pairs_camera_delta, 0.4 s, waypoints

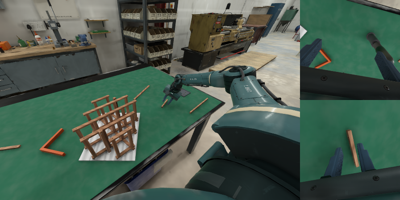R 118 11 798, -31 63 71, -81 -56 15, 30. L -453 190 203, 0 79 62, -81 36 -47, 110. Base. Head -36 38. Camera 548, 0 -79 -62

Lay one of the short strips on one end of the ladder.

R: position x=-19 y=+14 z=+12 rotation rx=-9.9 ry=+10.7 rz=-13.8 | L: position x=+0 y=+0 z=+0 rotation rx=+0.0 ry=+0.0 rz=-0.1 | base forward=+0 left=+0 turn_left=+0.0
